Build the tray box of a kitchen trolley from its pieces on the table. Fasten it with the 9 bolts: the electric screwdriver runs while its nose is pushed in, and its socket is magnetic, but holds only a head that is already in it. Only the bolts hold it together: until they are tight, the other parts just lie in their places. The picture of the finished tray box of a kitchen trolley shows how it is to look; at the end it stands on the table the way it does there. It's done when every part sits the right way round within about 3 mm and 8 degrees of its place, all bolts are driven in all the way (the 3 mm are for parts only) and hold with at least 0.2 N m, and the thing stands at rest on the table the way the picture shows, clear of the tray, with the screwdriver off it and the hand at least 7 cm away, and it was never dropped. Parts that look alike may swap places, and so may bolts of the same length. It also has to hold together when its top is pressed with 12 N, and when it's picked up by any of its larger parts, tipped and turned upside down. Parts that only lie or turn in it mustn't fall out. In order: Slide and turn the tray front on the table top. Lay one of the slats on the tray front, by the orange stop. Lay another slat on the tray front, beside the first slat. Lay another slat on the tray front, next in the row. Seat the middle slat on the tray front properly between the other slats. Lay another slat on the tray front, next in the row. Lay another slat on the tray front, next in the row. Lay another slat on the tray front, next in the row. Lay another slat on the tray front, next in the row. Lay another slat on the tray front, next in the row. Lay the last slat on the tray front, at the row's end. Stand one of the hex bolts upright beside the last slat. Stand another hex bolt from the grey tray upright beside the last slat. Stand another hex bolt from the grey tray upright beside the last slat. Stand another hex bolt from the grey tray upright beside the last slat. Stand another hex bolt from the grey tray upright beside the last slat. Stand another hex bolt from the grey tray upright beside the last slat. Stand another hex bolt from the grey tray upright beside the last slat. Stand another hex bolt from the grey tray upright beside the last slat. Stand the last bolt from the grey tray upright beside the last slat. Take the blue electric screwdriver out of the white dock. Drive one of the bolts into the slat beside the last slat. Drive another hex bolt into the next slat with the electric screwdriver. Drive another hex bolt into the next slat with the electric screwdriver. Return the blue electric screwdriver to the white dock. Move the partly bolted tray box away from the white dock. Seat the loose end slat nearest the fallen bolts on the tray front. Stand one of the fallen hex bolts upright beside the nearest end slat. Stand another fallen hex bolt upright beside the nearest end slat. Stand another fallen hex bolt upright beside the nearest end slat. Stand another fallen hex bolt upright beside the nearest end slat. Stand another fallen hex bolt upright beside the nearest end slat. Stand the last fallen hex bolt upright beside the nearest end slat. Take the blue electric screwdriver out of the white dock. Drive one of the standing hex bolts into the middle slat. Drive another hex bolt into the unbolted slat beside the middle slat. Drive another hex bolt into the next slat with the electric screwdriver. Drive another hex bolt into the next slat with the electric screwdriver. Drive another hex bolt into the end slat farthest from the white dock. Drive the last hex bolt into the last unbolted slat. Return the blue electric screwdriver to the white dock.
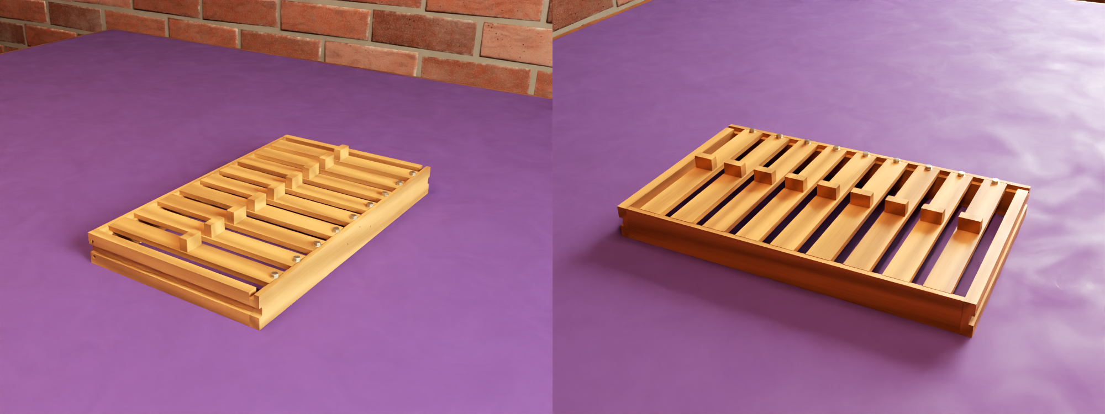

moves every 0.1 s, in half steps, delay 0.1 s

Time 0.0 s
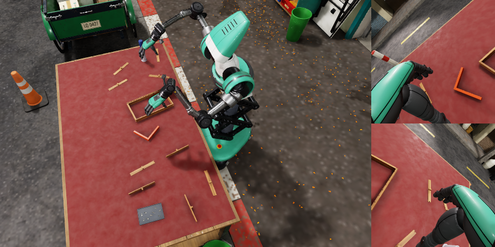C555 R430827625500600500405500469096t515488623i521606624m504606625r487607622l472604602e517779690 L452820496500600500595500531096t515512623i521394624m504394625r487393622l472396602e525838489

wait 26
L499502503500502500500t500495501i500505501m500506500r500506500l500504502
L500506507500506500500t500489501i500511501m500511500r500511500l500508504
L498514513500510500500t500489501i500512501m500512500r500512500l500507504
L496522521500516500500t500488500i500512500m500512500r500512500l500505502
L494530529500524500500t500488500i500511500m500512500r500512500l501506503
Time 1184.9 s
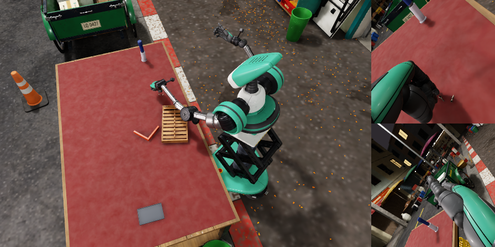C555 R550809661401496486486497599000t564596580i523580605m505584611r487578605l468568591e646861590 L443888591499600501547501412000t521456581i517452624m506457574r490460566l478461559e503838501

L494488497500536500500
L492488498502536499500
L492490498502532499500
L498492497501522502500e503426537
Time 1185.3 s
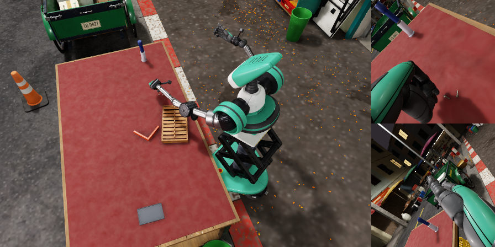C555 R550809661401496486486497599000t564596580i523580605m505584611r487578605l468568591e646861590 L441885590500600502522502402000t521456581i517452624m506457574r490460566l478461559e502830505

L502494496501510502500
L500500496
hold
hold
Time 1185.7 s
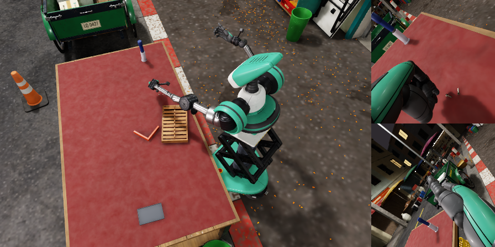C555 R550809661401496486486497599000t564596580i523580605m505584611r487578605l468568591e647861590 L441884590499600503512503401000t521456581i517452624m506457574r490460566l478461559e502821509

hold
hold
hold
hold
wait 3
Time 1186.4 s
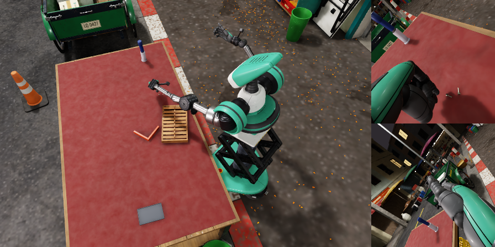C555 R550809661401496486486497599000t564596580i523580605m505584611r487578605l468568591e646861590 L441884590499600503512503401000t521456581i517452624m506457574r490460566l478461559e502821509

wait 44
Lt500499504i499495502
Lt499504522i498479505
Lt496524540i498461503
Lt495548537i499453498l501500500
Lt496550518i500466496
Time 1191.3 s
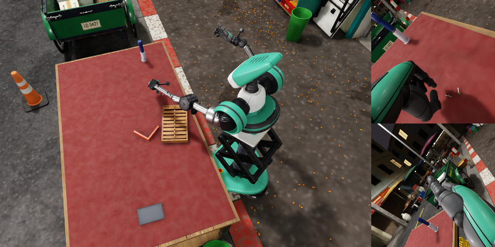C555 R550809661401496486486497599000t564596580i523580605m505584611r487578605l468568591e647861590 L441884590499600503512503401013t519469614i515423629m506457574r490460566l478461559e502821509

Lt498530502
Lt499512498i500491497
Lt499505499
hold
Lt500494501i500502500
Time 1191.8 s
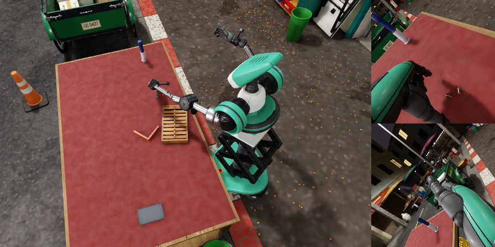C555 R550809661401496486486497599000t564596580i523580605m505584611r487578605l468568591e647861590 L441884590499600503512503401068t515511623i515398625m506457574r490460566l478461559e502821509

L498498501500498500500t500488501i500507500e495520491
L502498499500494500500t500486500i500510500
L504502495499486498500t500489495i500508498
L506498494500478500500t500489489i500509490
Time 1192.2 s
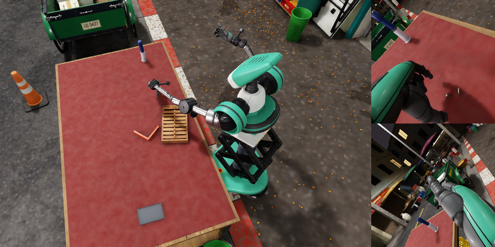C555 R550810662401496486486497599000t564596580i523580605m505584611r487578605l468568591e646861590 L441884590499600503516503401050t515498624i515408626m506457574r490460566l478461559e501826506

L508498493500472500500t501489484i501512483
L510500494500468500500t501490487i501510485
L510498494502466499500t501489493i501510492
L509498492502466499500t501490497i501510498
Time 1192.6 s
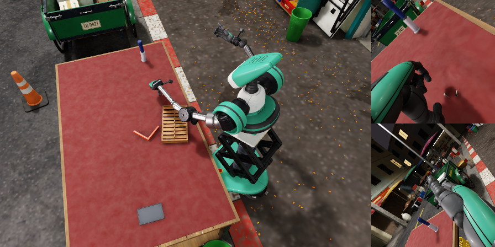C555 R550809661401496486486497599000t564596580i523580605m505584611r487578605l468568591e646861591 L443884589499600503537503407028t516483608i516423609m506457574r490460566l478461559e501837498

L508498493500466500500t501489499i501511500
L508498493500466500500i502512500
L509498495500466500500i501505500
L509498495500466500500t500497500i500505500
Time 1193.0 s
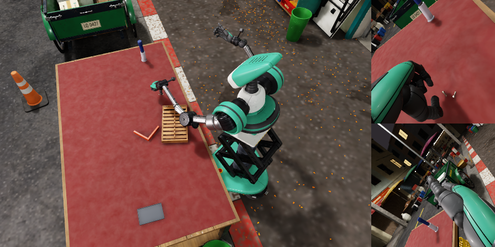C555 R550809661401496486486497599000t564596580i523580605m505584611r487578605l468568591e646861590 L444884587498600503559503419009t517471606i518437608m506457574r490460566l478461559e502843493

L509498495500466500500t500496500i500501499
L509500492500464500500t500503499i501504498m500500499r500500499
L509498492500464500500t500500498i501507497m500500497r500500497l501499498
L509496495500466500500t500496498i501509497m500500497l501499497
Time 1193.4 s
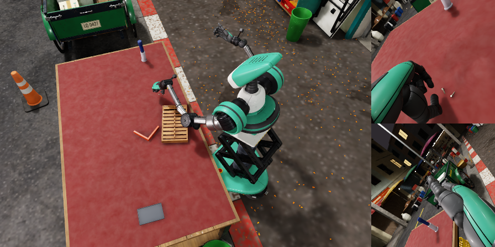C555 R550809661401496486486497599000t564596580i523580605m505584611r487578605l468568591e646861590 L446884586498600503578504438006t517470606i519440607m506457573r490460566l478461559e504847493

L509498495497466499500i501506498m500500497r500500497
L510500494497466499500t501495499m500500497r500500497l501500498
L509498492500466500500t500499501i499493503m500500502r500500502l500500502
L509498495500466500500t500501502m500501503r500499503
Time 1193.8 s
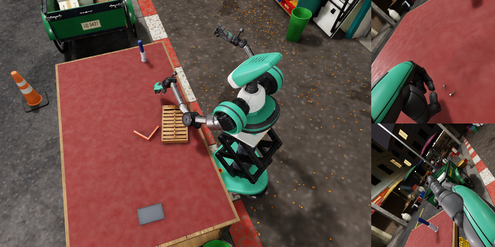C555 R550809661401496486486497599000t564596580i523580605m505584611r487578605l468568591e646861590 L448883584498600502592503460000t518464604i520447605m506457569r490460562l479461556e506848496

L508498493500470500500
L507498496498474501500m500499502r500500502l500500502
L505500497498482501500
L503498498500488500500
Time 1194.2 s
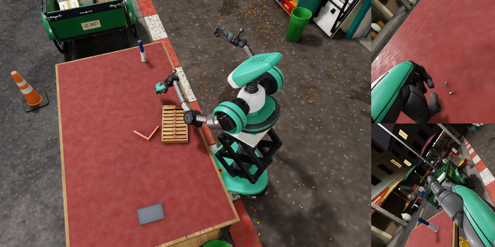C555 R550809661401496486486497599000t564596580i523580605m505584611r487578605l468568591e646861590 L449883583497600501598503480002t518466606i518440608m506457573r490459566l479461559e508848499

hold
hold
hold
hold
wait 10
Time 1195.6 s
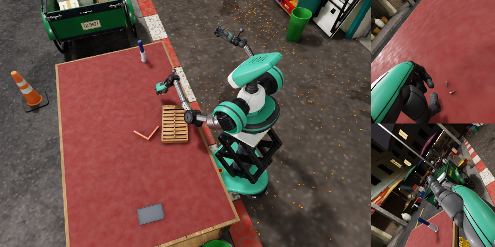C555 R550809661401496486486497599000t564596580i523580605m505584611r487578605l468568591e646861590 L450883583497600501599503484002t518466606i518440608m506457574r490460566l479461560e509847500

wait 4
L500500500
L500508504500504500500
L502518511500508500500
L504534519500516500500
L505546525500522500500
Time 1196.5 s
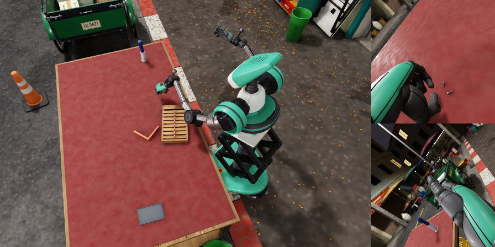C555 R550809661401496486486497599000t564596580i523580605m505584611r487578605l468568591e646861590 L450886585497600501598503480002t518466606i518440608m506457574r490460566l479461560e509847500

L503544521500518500500
L502532515
L501520506500504500500
L501512502
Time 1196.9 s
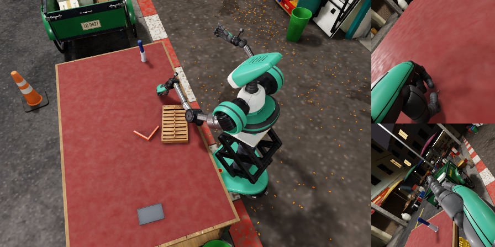C555 R550809661401496486486497599000t564596580i523580605m505584611r487578605l468568591e646861590 L450894589497600501595503470002t518466606i518440608m506457574r490460566l479461560e511847502

L502506499
hold
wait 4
L499502498
hold
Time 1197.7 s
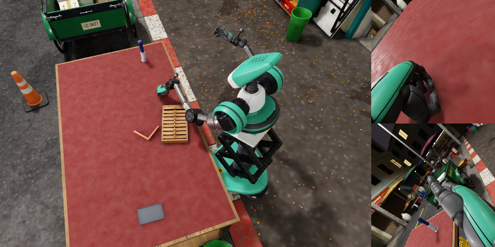C555 R550809661401496486486497599000t564596580i523580605m505584611r487578605l468568591e646861590 L451895589497600501595503469002t518466606i518440608m506457574r490460566l479461560e511848502

L500504500
hold
L500502500
L500502500
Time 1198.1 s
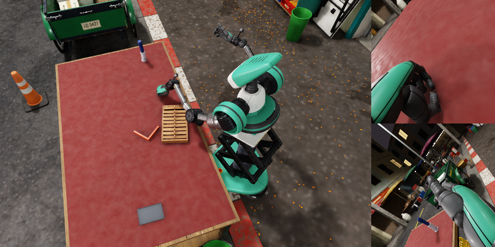C555 R550809661401496486486497599000t564596580i523580605m505584611r487578605l468568591e646861590 L451896589497600501595503469002t518466606i518440608m506457574r490460566l479461560e511848502

L500502500
L500502500
hold
L500500500
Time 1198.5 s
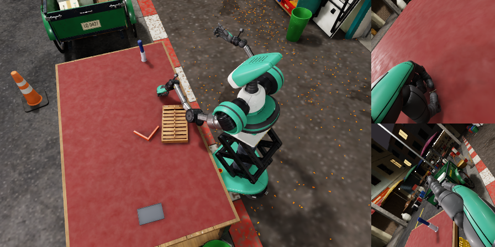C555 R550809661401496486486497599000t564596580i523580605m505584611r487578605l468568591e646861590 L450897589497600501595503469002t518466606i518440608m506457574r490460566l479461560e511848502

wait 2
Lt500500501
Li499500501
hold
Lt500499500i500501500
Lt500496500i501505500
hold
Li500505500
L502502499t500498500i500505500
